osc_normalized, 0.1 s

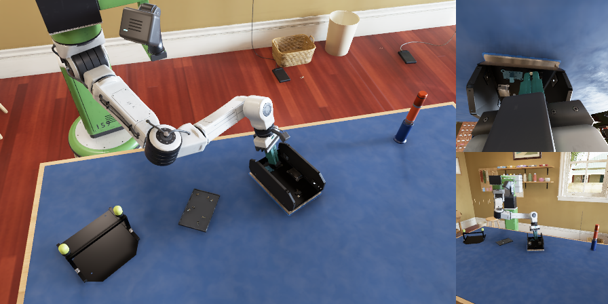R 691 493 800, 30 17 -94, -50 87 0, 5. Base. Camera 1387 -28 1819, -59 29 -75, 44 90 0

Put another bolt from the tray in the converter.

[0.001, 0.004, -0.004, 0.000, 0.000, 0.000, 1.00, 0.000, 0.000, 0.000]
